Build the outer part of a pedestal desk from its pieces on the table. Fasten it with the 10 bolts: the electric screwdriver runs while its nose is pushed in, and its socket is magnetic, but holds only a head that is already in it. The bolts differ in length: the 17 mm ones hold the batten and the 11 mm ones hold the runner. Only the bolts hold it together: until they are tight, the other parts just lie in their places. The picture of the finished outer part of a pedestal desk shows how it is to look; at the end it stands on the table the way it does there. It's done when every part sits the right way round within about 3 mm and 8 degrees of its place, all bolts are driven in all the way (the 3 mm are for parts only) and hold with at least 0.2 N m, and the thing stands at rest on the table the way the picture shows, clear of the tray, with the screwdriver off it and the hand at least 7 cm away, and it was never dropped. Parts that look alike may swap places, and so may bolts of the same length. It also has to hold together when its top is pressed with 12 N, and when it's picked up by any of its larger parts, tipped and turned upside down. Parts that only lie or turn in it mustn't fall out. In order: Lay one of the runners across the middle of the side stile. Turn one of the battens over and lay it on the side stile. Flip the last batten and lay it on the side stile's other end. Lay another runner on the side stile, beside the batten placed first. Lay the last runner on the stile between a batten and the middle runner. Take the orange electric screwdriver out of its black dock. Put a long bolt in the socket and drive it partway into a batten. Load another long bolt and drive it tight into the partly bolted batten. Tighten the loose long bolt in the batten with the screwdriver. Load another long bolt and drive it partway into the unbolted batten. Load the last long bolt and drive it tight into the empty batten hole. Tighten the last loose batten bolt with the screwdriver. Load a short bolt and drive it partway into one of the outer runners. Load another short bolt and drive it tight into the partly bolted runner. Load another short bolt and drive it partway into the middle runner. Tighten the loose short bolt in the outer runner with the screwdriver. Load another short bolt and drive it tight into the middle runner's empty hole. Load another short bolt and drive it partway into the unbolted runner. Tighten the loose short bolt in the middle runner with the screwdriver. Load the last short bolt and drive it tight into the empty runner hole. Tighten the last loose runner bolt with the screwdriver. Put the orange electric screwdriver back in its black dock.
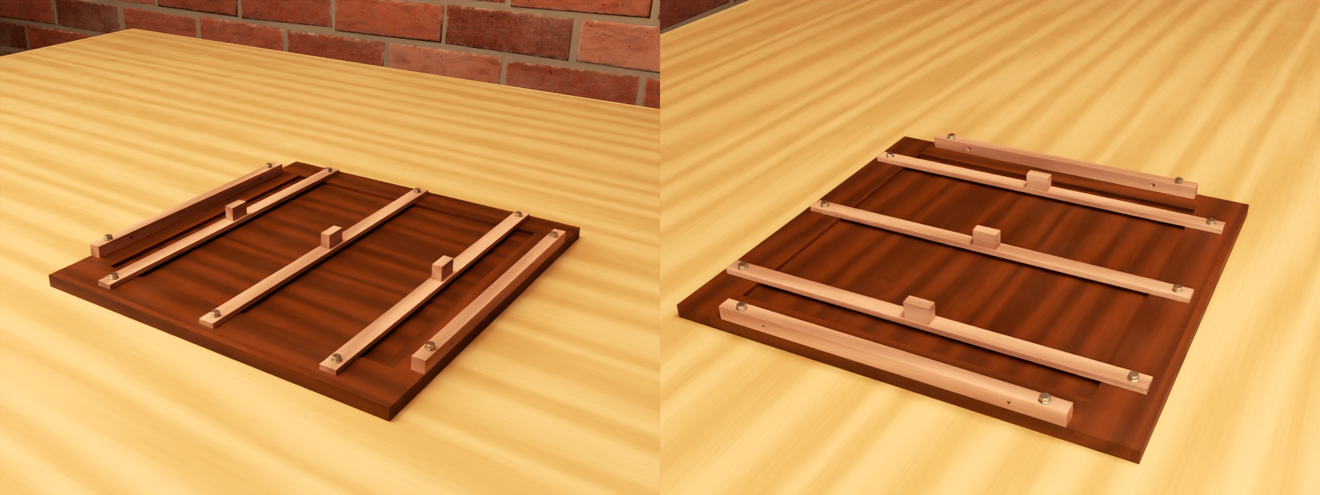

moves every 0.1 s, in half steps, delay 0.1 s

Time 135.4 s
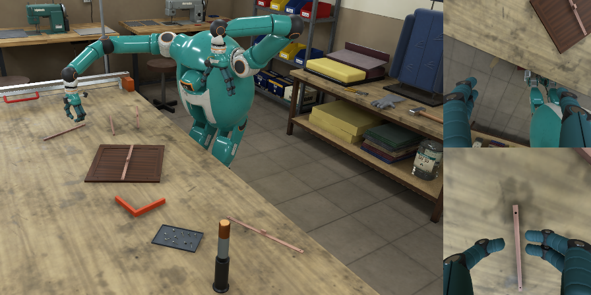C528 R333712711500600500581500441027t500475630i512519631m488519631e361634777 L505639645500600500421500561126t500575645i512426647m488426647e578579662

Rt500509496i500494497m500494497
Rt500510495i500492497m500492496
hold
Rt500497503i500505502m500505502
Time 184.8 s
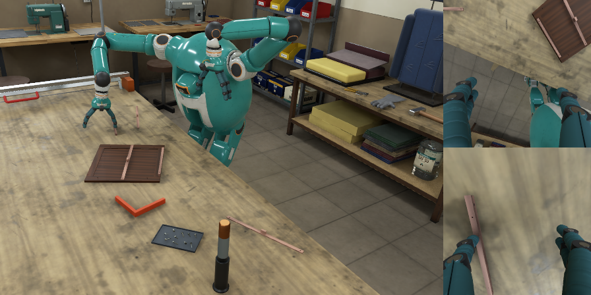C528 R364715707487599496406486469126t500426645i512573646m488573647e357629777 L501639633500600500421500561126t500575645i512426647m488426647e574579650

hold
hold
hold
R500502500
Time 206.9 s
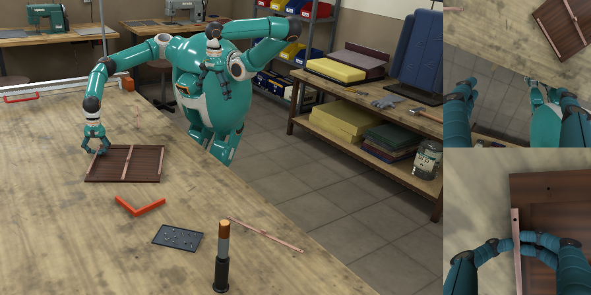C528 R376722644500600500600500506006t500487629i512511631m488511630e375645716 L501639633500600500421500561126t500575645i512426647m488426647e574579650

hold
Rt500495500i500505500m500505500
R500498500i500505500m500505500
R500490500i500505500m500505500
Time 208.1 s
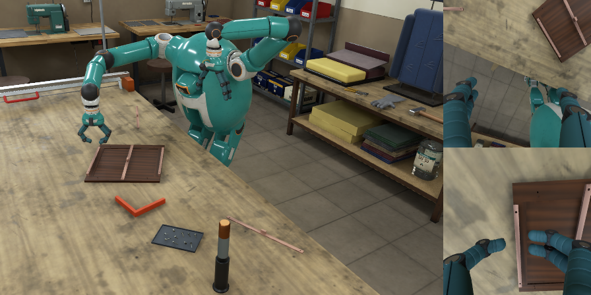C528 R376707644500600500600500506034t500474629i512525631m488525630e373636718 L501639633500600500421500561126t500575645i512426647m488426647e574578650

hold
hold
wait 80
B499501498
B496505488
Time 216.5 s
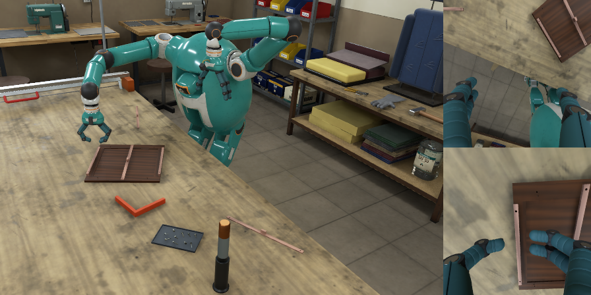C528 R376706644500600500600500505035t500473629i512526631m488526630e373636718 L501639633500600500421500561126t500575645i512426647m488426647e574578650

B490512472
B485519456
B481525444
B479528436
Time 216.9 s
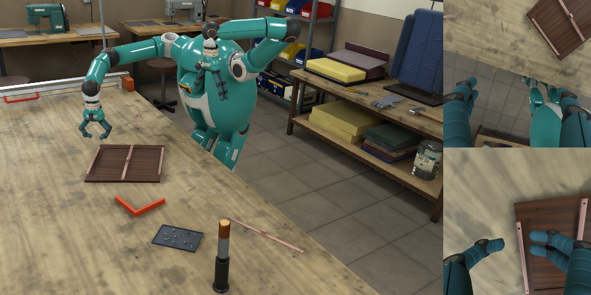C528 R374706656500600500600500496035t500473629i512526631m488526630e377636727 L498639633501600500427500569126t500575645i512426647m488426647e572578644

B478529435
B480527439
B483523448
B487516462
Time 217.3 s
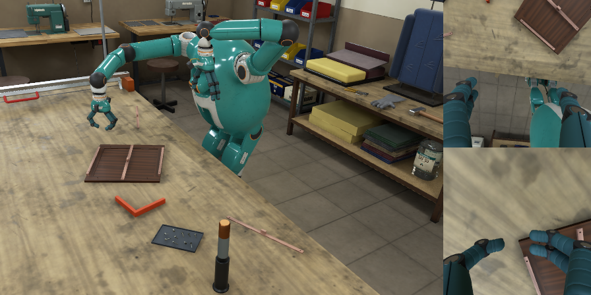C528 R376706682500600500597500475035t500473629i512526631m488526630e395636753 L492639633500600500443500582126t500575645i512426647m488426647e566578627

B493509478
hold
hold
R498502500
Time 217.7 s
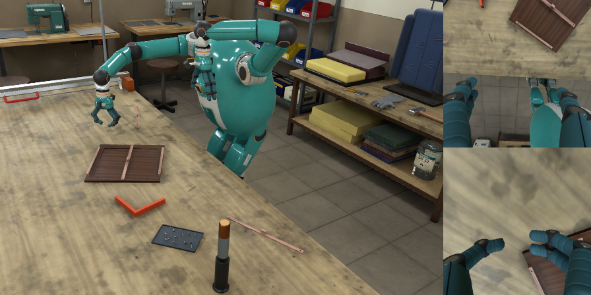C528 R377706686500600500596500471035t500473629i512526631m488526630e399636757 L490639633500600500447500585126t500575645i512426647m488426647e564578624

hold
hold
hold
hold
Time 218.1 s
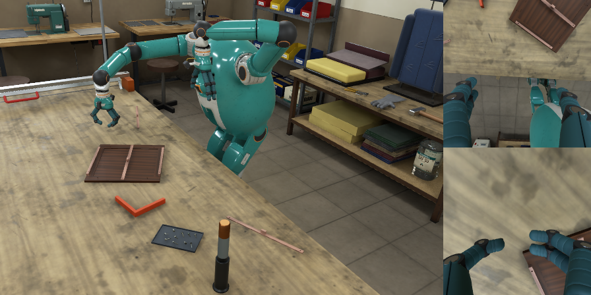C528 R376706686500600500596500471035t500473629i512526631m488526630e398636757 L490639633500600500446500584126t500575645i512426647m488426647e564578625

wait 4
Rt500499501i500501501m500501501
Rt500494507i500507507m500507507
Rt500480515i500522515m500522515
Rt500462516i500533516m500533516
Rt500461509i500536509m500536509
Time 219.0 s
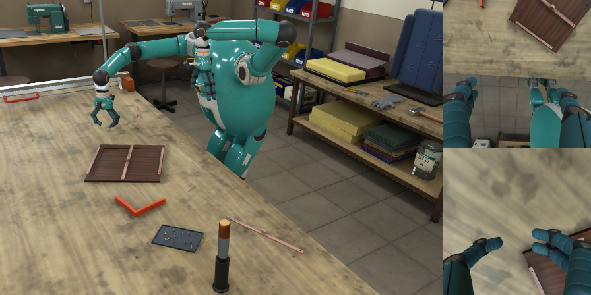C528 R377706686500600500596500471051t500466637i512534638m488534638e399636757 L490639633500600500446500584126t500575645i512426647m488426647e564578625

hold
Rt500487498i500515498m500515498
Ri500507499m500507499
hold
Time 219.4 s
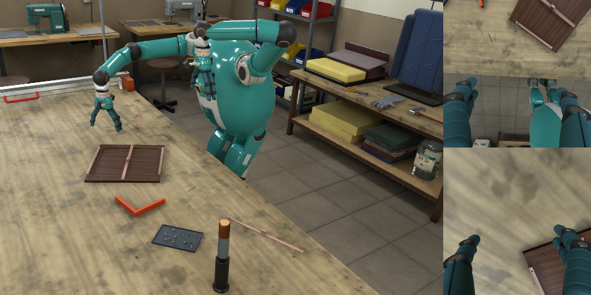C528 R377706686500600500596500471126t500426646i512571647m488571647e399636757 L490639633500600500446500584126t500575645i512426647m488426647e564578625

hold
hold
R500498502t500502500i500499500m500499500
R501494506t500505502i500496501m500496501
R502488516500498500500t500509503i500494502m500494502
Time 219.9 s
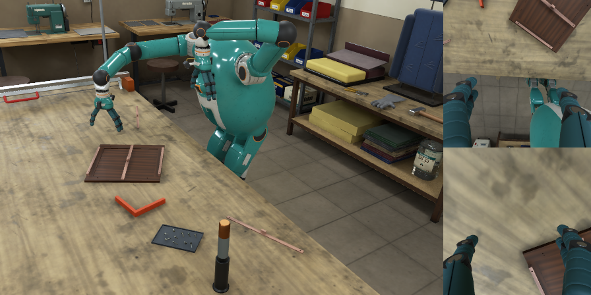C528 R377706687500600500596500471126t500427646i512573647m488573647e398636758 L490639633500600500446500584126t500575645i512426647m488426647e564578625

R508484541500492500500t500511504i500492503m500492503
R515486568500488500500t500506501i500496501m500496501
R518494590500486500500t500506501i500495501m500495501
R521500602500484500500t500500499i500499500m500499500
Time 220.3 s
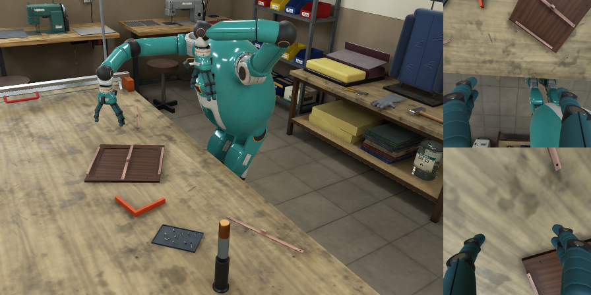C528 R379703697500600500597500478113t500436649i512566649m488566649e396634767 L490639633500600500446500584126t500575645i512426647m488426647e564578625

R522502606501484498500t500504500i500497500m500497500
R522500606501484498500t500500499i500499499m500499499e507478601
R522498606500484498500t500504500i500496500m500496500
R525494607500484500500t500501499i500499499m500499499
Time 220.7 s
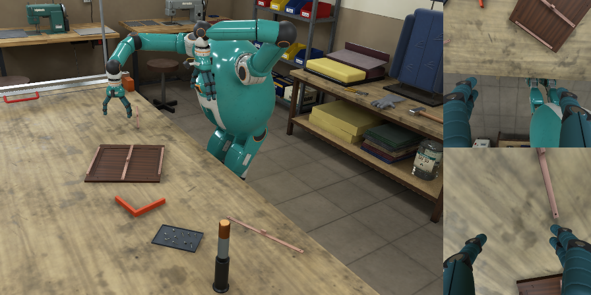C528 R384703724500600499600500491107t500439648i512563649m488563649e397629796 L490639633500600500446500584126t500575645i512426647m488426647e564578625

R523496608502482500500t500505500i500495500m500495500
R522498604501482498500t500501499i500498499m500498499
R522500606501484498500t500505500i500495500m500495500
R523500608500484500500t500502499i500498499m500498499
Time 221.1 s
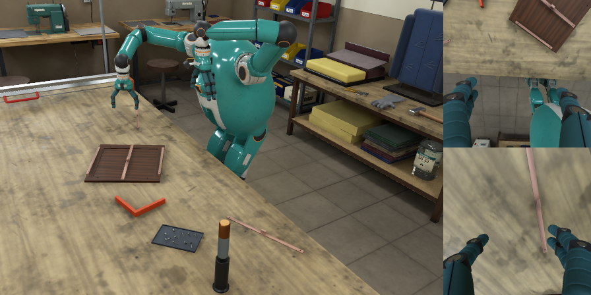C528 R389703747500600500600500504098t500443648i512559648m488559648e405623818 L490639633500600500446500584126t500575645i512426647m488426647e564578624

R520502606500484500500t500506500i500495500m500495500
R519504602502484500500t500502499i500498499m500498499
R519512584502486500500t500506499i500495500m500495500
R516518564500490500500t500507499i500494500m500494500
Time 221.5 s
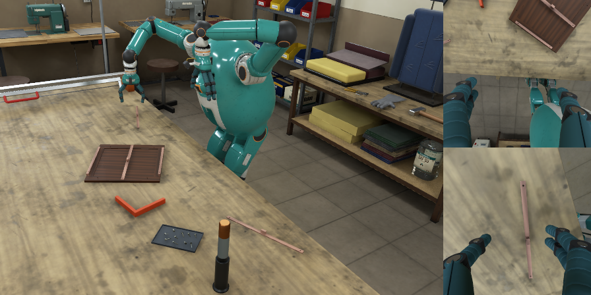C528 R394704769500600500599500516089t500448647i512554648m488554648e417615833 L490639633500600500446500584126t500575645i512426647m488426647e564578625

R510520539500494498500t500508499i500493500m500493500
R504518517t500506500i500494500m500493500
R500512506t500506499i500494499m500494499
Rt500506499i500494499m500494499
